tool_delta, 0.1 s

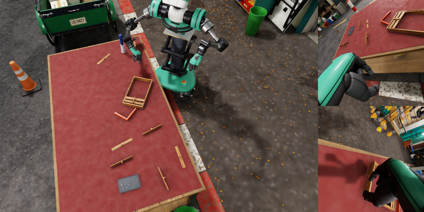R -230 1465 1498, -13 93 -35, 91 -2 -41, 14, tips 15 27 124, 15 67 125, 6 44 74, -10 40 66, -21 39 60. L 242 1318 1261, -1 100 0, 67 0 74, 14, tips 15 -26 124, 15 -67 126, 7 -43 75, -10 -40 66, -21 -39 59. Base. Camera 1579, -1 83 56, 100 2 0

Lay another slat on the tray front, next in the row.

R500498500500500501500t500500500i500500500m500500499r500500500l500500500 L500500500t500500500i500500499m500500500r500500500l500500500
